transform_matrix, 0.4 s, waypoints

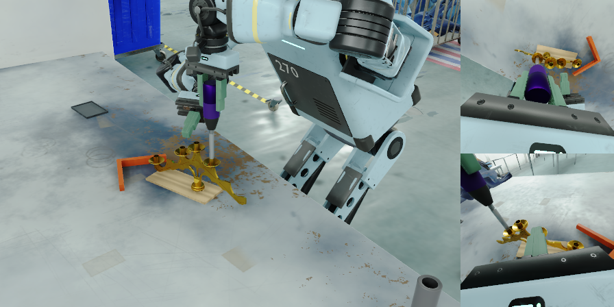R 486 28 895, 72 61 -34, 65 -76 0, 0. L 476 133 1008, 1 0 -100, 35 -94 0, 36. Base. Camera 1000 1012 1442, -48 -73 -48, -84 54 1
right matrix: 0.258 0.646 0.718 0.486 0.220 -0.763 0.608 0.028 0.941 0.001 -0.339 0.895; gripper: 0.000
left matrix: 0.938 0.348 0.015 0.476 0.348 -0.938 0.001 0.133 0.014 0.004 -1.000 1.008; gripper: 0.036
base: 0.000 0.000 0.000

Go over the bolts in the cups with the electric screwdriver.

right matrix: 0.258 0.646 0.718 0.486 0.221 -0.763 0.607 0.028 0.941 0.002 -0.339 0.895
left matrix: 0.939 0.345 0.015 0.476 0.345 -0.939 0.002 0.132 0.015 0.003 -1.000 1.001; gripper: 0.000
